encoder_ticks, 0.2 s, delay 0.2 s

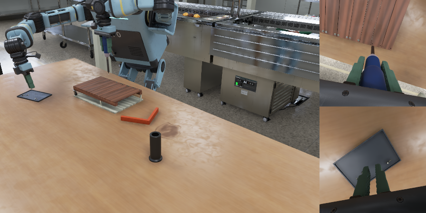R joints 113 33 -95 66 -80 78 -129, 618 -235 62, -7 18 -98, 36 92 14, 12. L joints 142 28 -99 121 -71 81 78, 380 75 225, 0 0 -100, -22 -98 0, 34. Torso joints 381. Base. Camera 1590 935 619, -81 -38 -44, -42 91 0
3332,2427,965,2793,1138,2937,582,12,3658,2365,927,3424,1238,2975,2931,34,381,0,0,2048

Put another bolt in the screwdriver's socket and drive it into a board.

3336,2401,921,2745,1045,2928,528,12,3649,2364,920,3429,1224,2968,2936,20,381,0,0,2048
